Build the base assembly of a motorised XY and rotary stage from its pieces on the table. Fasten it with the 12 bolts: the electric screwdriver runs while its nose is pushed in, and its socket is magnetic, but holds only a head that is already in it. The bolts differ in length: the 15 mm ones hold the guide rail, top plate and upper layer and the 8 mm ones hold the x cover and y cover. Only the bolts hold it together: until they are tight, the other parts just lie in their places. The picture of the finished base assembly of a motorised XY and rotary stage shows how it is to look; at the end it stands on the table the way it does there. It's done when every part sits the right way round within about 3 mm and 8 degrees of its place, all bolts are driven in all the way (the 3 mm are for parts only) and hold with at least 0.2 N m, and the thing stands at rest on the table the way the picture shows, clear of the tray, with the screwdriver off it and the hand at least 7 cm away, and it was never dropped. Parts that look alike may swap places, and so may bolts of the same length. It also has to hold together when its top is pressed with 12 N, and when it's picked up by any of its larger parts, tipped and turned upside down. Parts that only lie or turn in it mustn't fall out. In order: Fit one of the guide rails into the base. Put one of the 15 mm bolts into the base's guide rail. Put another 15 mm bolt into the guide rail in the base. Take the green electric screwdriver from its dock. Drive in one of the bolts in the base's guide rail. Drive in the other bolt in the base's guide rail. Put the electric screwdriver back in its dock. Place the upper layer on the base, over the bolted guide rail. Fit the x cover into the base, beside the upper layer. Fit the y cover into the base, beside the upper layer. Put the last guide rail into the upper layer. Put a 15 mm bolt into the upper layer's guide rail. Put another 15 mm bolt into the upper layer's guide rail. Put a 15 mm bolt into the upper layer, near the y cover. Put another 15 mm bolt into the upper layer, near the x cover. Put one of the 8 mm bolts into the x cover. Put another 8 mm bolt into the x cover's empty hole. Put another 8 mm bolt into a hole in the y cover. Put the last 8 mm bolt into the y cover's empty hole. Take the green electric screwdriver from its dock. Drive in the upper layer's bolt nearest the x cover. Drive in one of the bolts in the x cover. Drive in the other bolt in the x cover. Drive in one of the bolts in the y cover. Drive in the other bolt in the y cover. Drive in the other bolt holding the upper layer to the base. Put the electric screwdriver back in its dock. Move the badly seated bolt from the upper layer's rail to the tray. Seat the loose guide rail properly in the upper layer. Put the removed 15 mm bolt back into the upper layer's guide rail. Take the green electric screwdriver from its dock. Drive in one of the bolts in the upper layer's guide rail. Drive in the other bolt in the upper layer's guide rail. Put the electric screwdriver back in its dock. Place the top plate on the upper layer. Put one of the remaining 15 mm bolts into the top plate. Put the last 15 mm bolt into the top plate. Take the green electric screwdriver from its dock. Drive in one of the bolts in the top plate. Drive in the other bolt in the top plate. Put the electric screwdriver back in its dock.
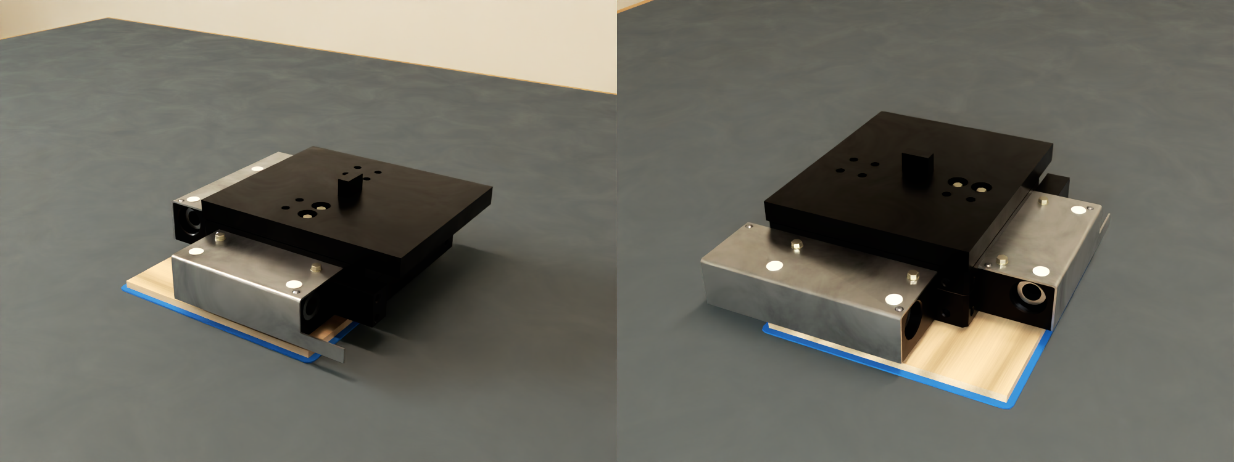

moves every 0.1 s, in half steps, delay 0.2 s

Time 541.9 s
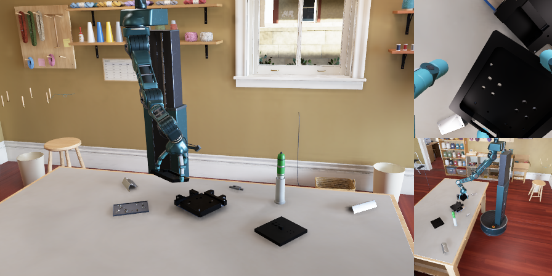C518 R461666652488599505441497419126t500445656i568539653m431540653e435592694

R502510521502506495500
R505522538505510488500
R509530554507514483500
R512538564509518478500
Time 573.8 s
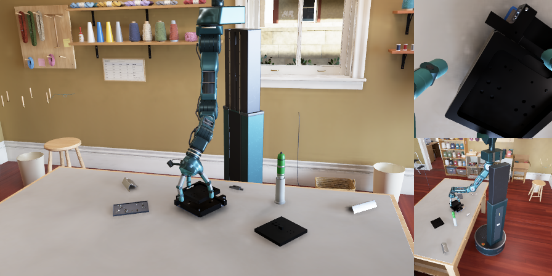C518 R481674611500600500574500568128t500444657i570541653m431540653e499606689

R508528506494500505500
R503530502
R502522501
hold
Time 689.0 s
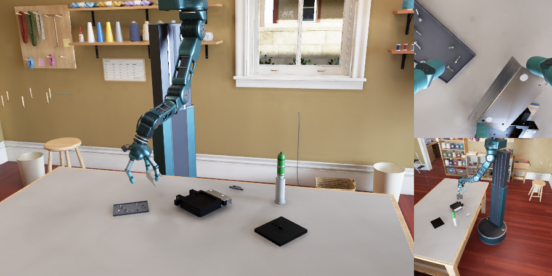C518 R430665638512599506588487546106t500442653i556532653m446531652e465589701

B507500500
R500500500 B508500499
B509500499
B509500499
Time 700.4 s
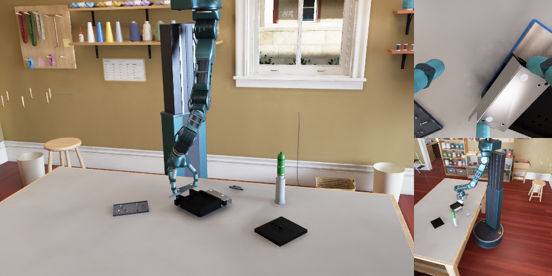C518 R466680643502600497567497426106t500442653i556532653m446531652e491595690

hold
hold
hold
hold
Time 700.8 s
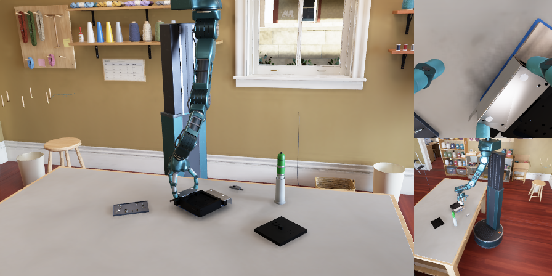C518 R467684642502600497567497426106t500442653i556532653m446531652e491593687

hold
hold
R500500500
hold
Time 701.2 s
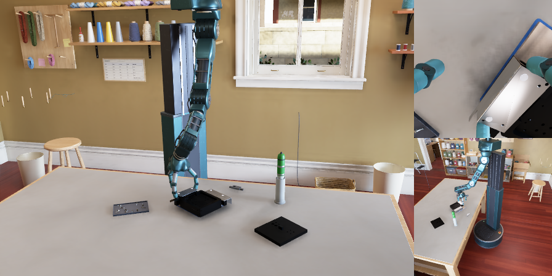C518 R467684642502600497567497426106t500442653i556532653m446531652e491593687

hold
hold
hold
hold
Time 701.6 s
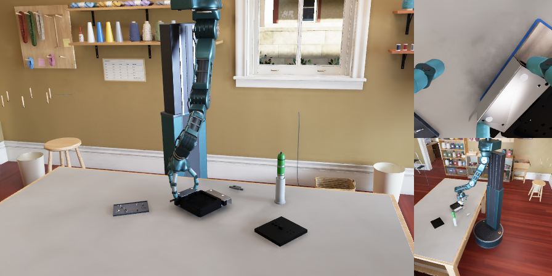C518 R466684642502600497567497426106t500442653i556532653m446531652e491593687

hold
hold
hold
R500498497501498501500
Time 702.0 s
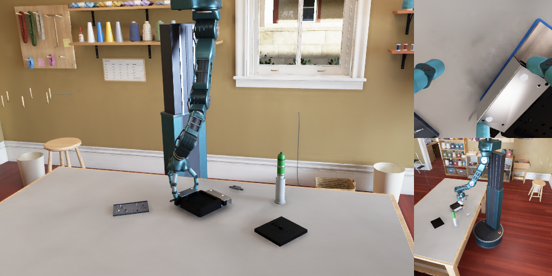C518 R466684642502600497567497426106t500442653i556532653m446531652e491593687

R502500496
R502504496501498501500
R500508500
R500510500
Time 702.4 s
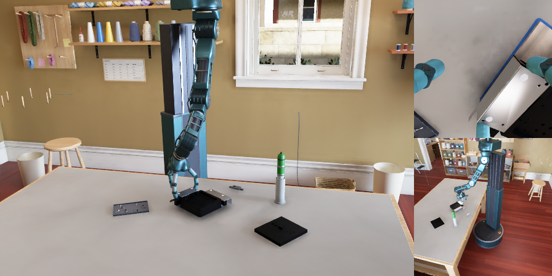C518 R467684642501600498568497427106t500442653i556532653m446531652e491593686

R500510500
hold
Ri498499500m502499500
Rt500501500i498499500
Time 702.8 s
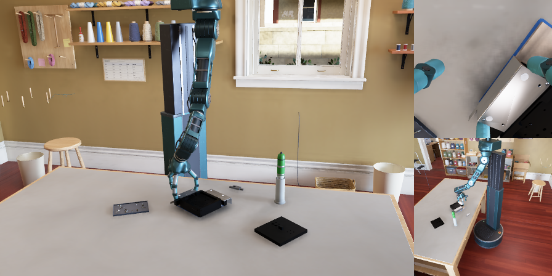C518 R467686642501600498568498427106t500442653i556532653m447531652e490591684

hold
Ri498499500
Rt500501500i498499500m502499500
hold
Rt500501500i498499500
Rt500501500
Ri498499500
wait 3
Rt500499500
Rt500494500i502501500m497502500
Rt500489500i505503500m492504500
Rt500488500i506504500m491505500
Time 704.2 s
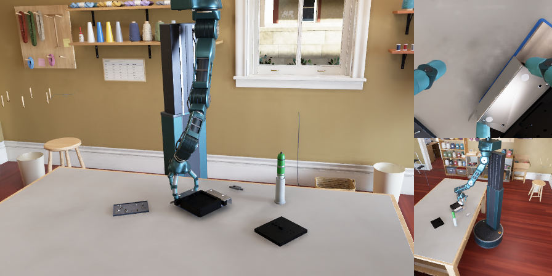C518 R467686642501600498568498427102t500443652i554531653m449530652e490591684

Ri505503500m493504500
Rt500496500
hold
hold
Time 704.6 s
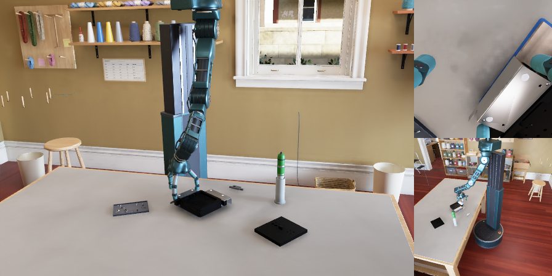C518 R467686642501600498568498427122t500431653i560535653m440535653e490591684

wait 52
R500490500
R500476500
R500464500
R500456500
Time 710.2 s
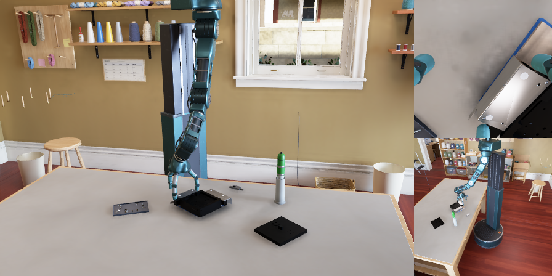C518 R467685642501600498568498427123t500430653i561535653m439535653e491592684

R500458500
R501466501
R500480500
hold
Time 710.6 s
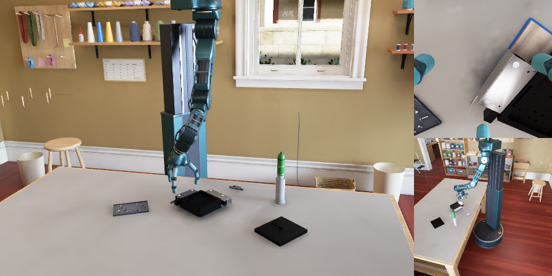C518 R467676642501600498568498427123t500430653i561535653m439535653e492595690

hold
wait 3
Rt500498500i502501500m498501500
Rt500493500i506504500m494503500
Rt500493501i510506500m490506500
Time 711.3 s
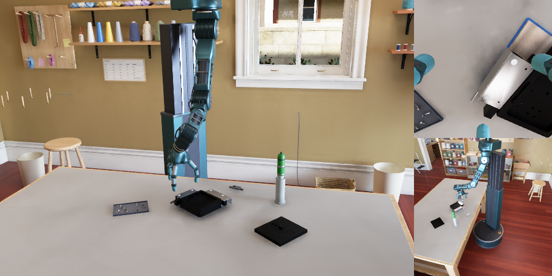C518 R467675642501600498568498427124t500430653i561535653m439535653e492595691

Rt500492501i510506500m490506500
Rt500493500
Rt500494499
hold
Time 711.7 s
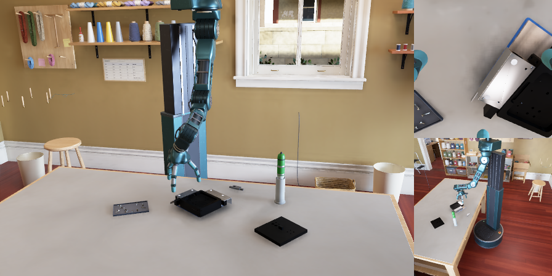C518 R467675642501600498568498427147t500420654i572542653m428542653e492595691

hold
hold
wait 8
R506498503500502500500t500505500i497498500m504498500
R522496509500512500500t500506500i496497500
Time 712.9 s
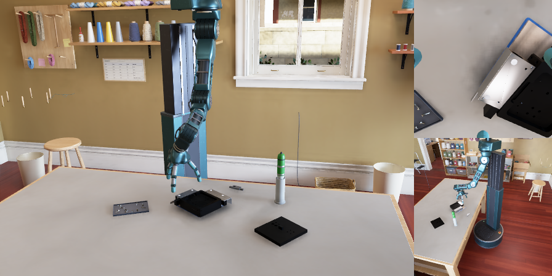C518 R467675642501600498568498427148t500415652i573542653m427542653e492595691

R542496515500524500500t500508500i493496500m507496500
R566494515494536500500t500510500i491495500m509495500
R583496509486544500500t500509500i491495500m509495500
R595502498476550495500t500507500i491495499m509495499
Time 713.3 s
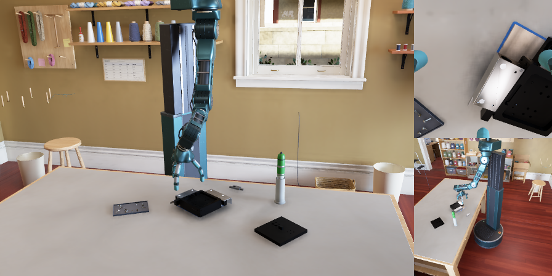C518 R472674644501600498559498420137t500423653i567538653m433539653e494596693

R599508491473554492500t500505500i491495500m509495500
R602510500478558488500t500505500i491495500m509495500
R600512515486558485500t500506500i490494500m510494500
R597514535499558484500t500507500i491495500m510494500
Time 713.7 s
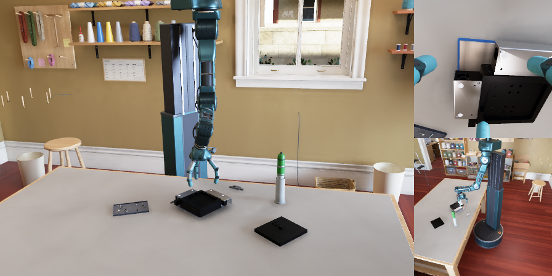C518 R492674643499598482527483405112t500433653i555532653m445532653e499599700

R589516551509554486500t500508500i490494500m510494500
R580518564516548488500t500508500i490494499m510494499
R573520571520542492500t500508500i490494495m510494494
R566520578526536495500t500508500i490494489m510494489
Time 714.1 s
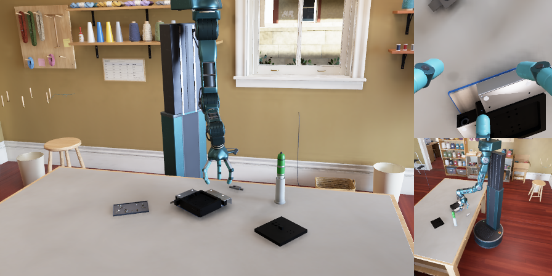C518 R511677651500598482487482402089t500442653i544525653m457525653e502601707

R562522577524534496500t500509500i490494486m510495486
R563532561517534498500t500512494i496498493m504498493
R560540540509532497500t500512490i497498495m502499495
R539542521503522497500t500511487
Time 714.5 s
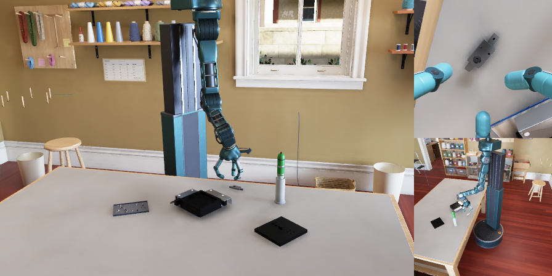C518 R524682667499600498462498408060t500453653i530517640m470517640e503602712

R518536508500512497500t500509495i496497497m505497497
R506520500t500509501i489494494m512493494
Rt500513499i483490489m518490490
R501500499t500496500i504502501m496502501
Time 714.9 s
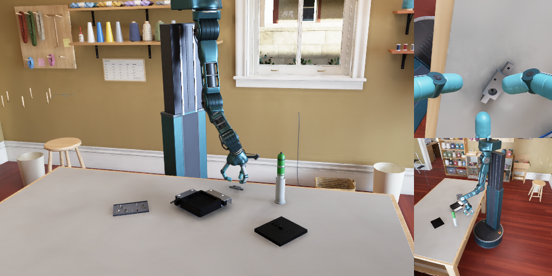C518 R532690671500600500449500414046t500467641i527515637m473515637e505602712

R500500500500500500500t500494496m490506505
hold
Rt500499496
hold
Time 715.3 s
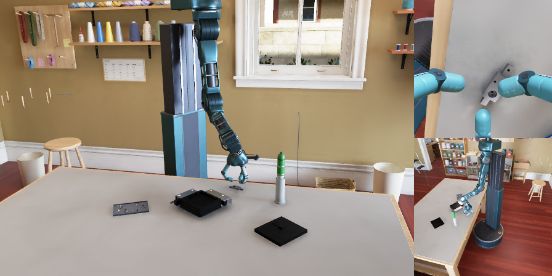C518 R532690671500600500449500414044t500468640i525515636m475515636e505602712

hold
R501500499
R502502496
R502502493
R500500494
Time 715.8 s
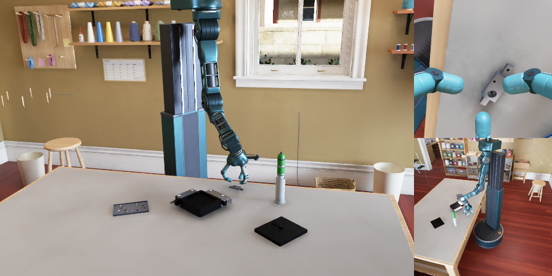C518 R532690670500600500449500414048t500468637i528516637m472516637e505602712

hold
hold
R500500500
hold
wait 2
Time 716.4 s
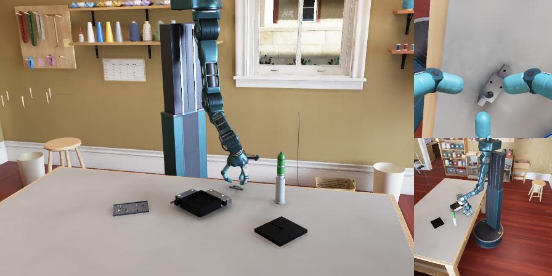C518 R532690670500600500449500414048t500468637i528516637m472516637e505602710

hold
R500508500
R500518500
R500524500
R501522499
R501518499
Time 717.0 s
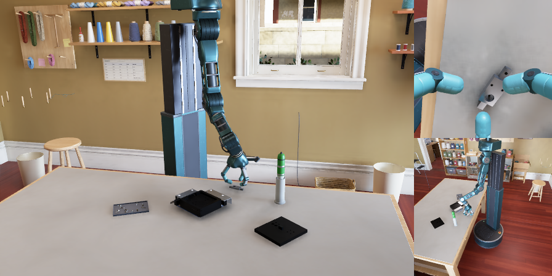C518 R532692670500600500449500414048t500468637i528516637m472516637e505602709

R500512500
hold
hold
hold
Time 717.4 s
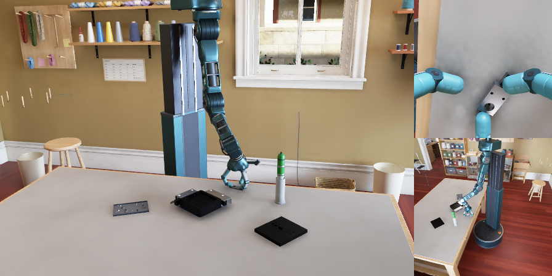C518 R532696669500600500449500414048t500468637i528516637m472516637e506601707

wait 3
Rt500501499i499499499m501500499
R500502500t500506499i494497499m505497499
Rt500511500i490494500m510494500
R500502500m509495500
Rt500505500i500500499m500500499
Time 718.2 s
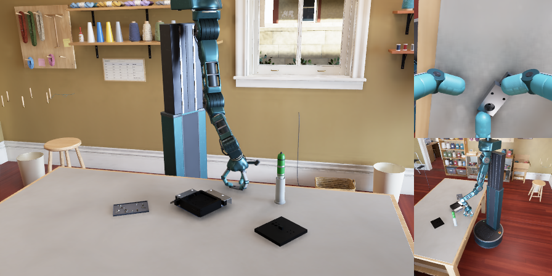C518 R532696669500600500449500414043t500471636i526515637m473515637e506601707

Rt500498500i497498498m503498498
Rt500499498i494497496m506497496
Rt500501498i492496497m508496497
hold
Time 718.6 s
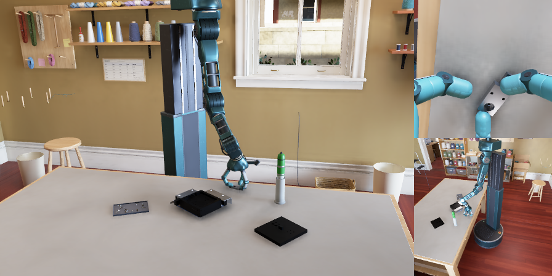C518 R532696669500600500449500414039t500477637i526515637m474515637e506601707

Ri491495496m509495496
Rt500501500
Rt500502499i490494495m510494495
hold
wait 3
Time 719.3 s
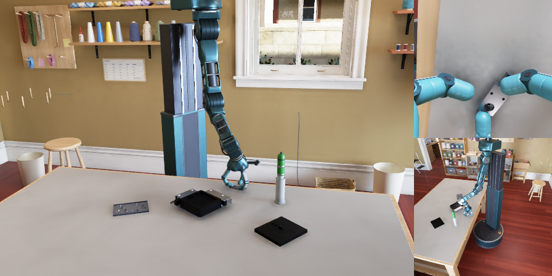C518 R532696669500600500449500414036t500480634i526515637m474515637e506601707

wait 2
R501500501
R501486501
R500470500
R493454493500508500500
R483448485500518500500
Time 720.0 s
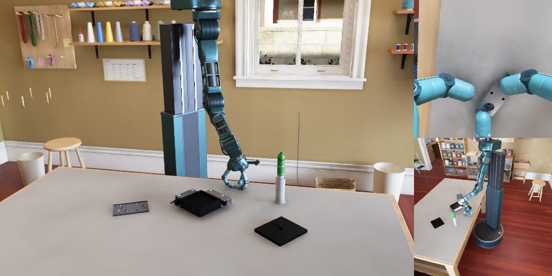C518 R532695670500600500449500414036t500480634i526515637m475515637e506601707

R474456475500528500500
R467472468500534500500
R466482464500538500500
R466486464500540500500
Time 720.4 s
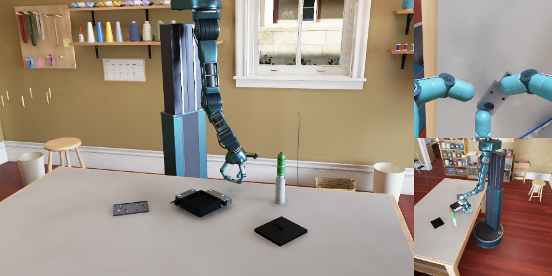C518 R529685667500600500440500420035t500480634i526515638m475515637e504602712

R467486465500540500500
R467488465499540501500
R466488467499540501500
R466488467500540500500
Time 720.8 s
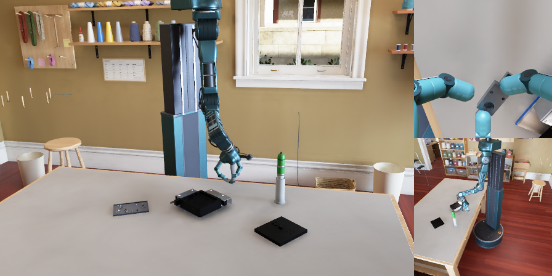C518 R522682659501600500420501440035t500480634i526515638m475515637e502602711

R466488467500540500500
R467492465500540500500
R466492467499540501500
R466492467499540501500
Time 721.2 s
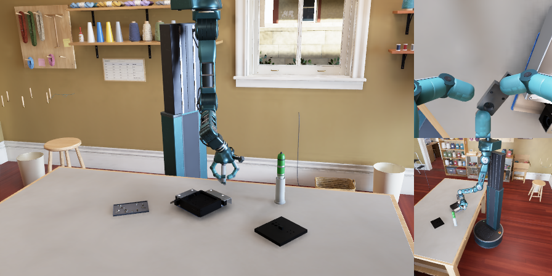C518 R515680652501600500406501465035t500480634i526515638m475515637e500602709

R464492465500540500500
R464494465500538500500
R464496465500538500500
R466496464500540500500
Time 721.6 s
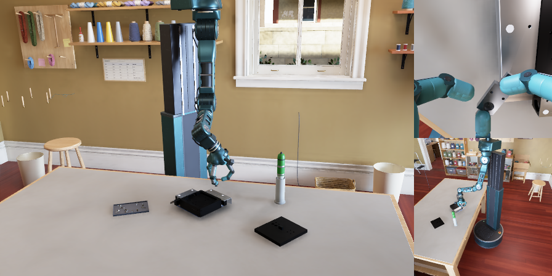C518 R508678645501600500400501493035t500480634i526515638m475515637e498601707

R466496464500540500500
R466498467499540501500
R466500467499540501500
R464500468500540500500
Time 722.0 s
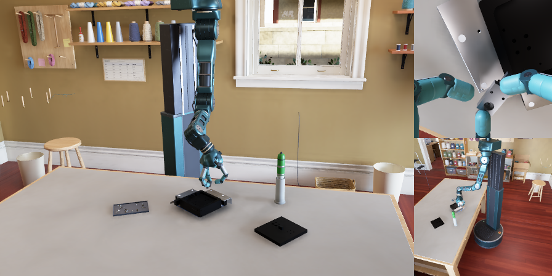C518 R501677638501600500402501521035t500480634i526515638m475515637e495600704

R466500467500538500500
R467500465499538501500
R468502467500540503500
R467502468500538500500
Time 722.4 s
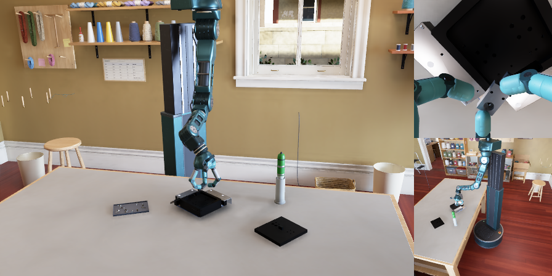C518 R493677631501600500412501547035t500480634i526515638m475515637e493599700

R471510472500532500500
R478522480499524501500
R489532488499514501500
R494532494499506501500
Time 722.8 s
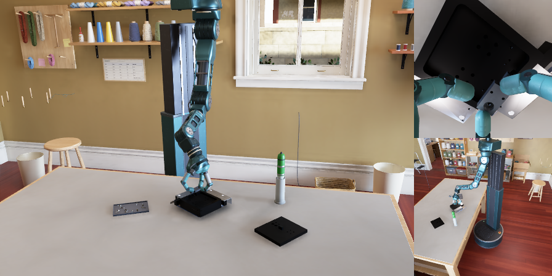C518 R487679624501600500427501569035t500480634i526515638m475515637e491597696

R499520499500502500500
hold
hold
hold
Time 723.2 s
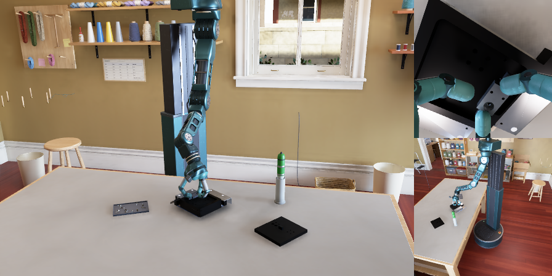C518 R485684623500600500432500573035t500480634i526515638m475515637e490595692

hold
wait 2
R500500500
hold
hold
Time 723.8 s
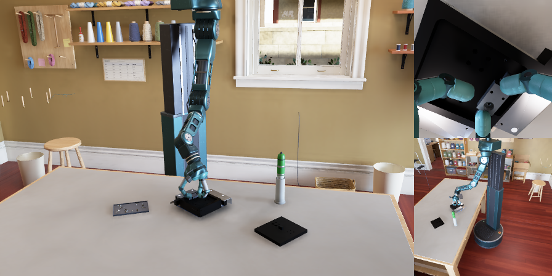C518 R485685623501600500432500573035t500480634i526515638m475515637e490595692

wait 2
R500500500499500499500
R500500500493500496500
R500498503489498491500
R500498503490498493500
hold
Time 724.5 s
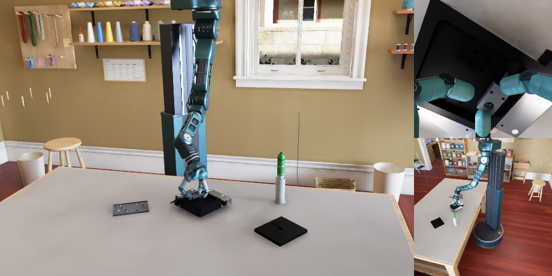C518 R485685623503600497432504573035t500480634i526515638m475515637e489596693

hold
hold
hold
hold
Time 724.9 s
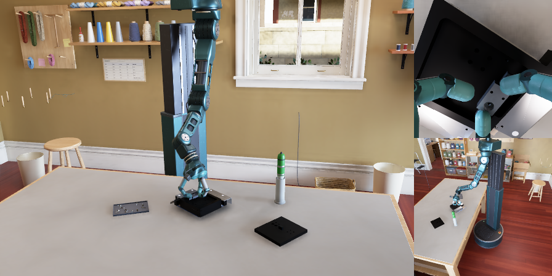C518 R485684623505600494432508573035t500480634i526515638m475515637e489596694

hold
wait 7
R500500500499500499500
R500502500
R500506500
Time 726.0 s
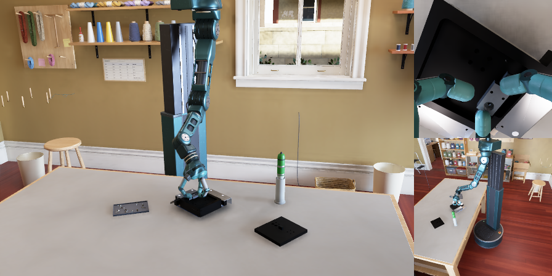C518 R485684623505600494432508573035t500480634i526515638m475515637e489596694

R500508500
R500508500
hold
hold
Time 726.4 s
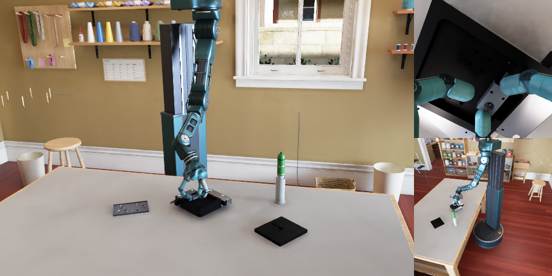C518 R485686623506600493432509573035t500480634i526515637m475515637e489596694

Ri491495496m505497498
Rt500501500m503498500
R500500500t500502500i497498500
hold
